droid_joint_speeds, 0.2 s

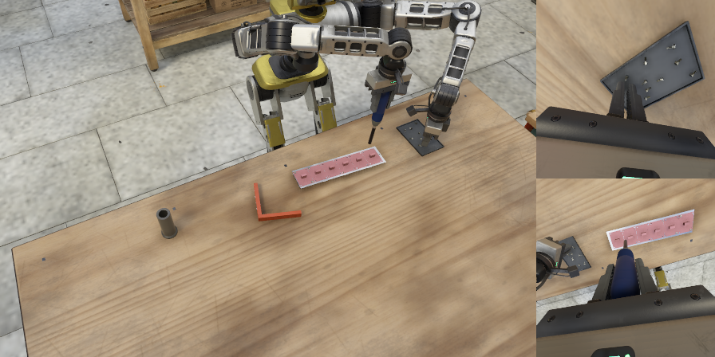R joints 126 -1 -106 68 -50 90 64, 434 51 1024, 0 0 -100, 0 -100 0, 32. L joints 109 53 -124 102 -82 70 -88, 442 278 791, 0 0 -100, -75 67 0, 6. Torso joints 293. Base. Camera 1167 -568 1876, -56 21 -80, 35 94 0

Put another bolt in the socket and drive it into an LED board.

[0.00, 0.00, 0.00, 0.00, 0.00, 0.00, 0.00, 1.00, -0.05, -0.01, -0.01, -0.01, -0.03, -0.04, -0.06, 0.93, 0.000, 0.000, 0.000, 0.00]
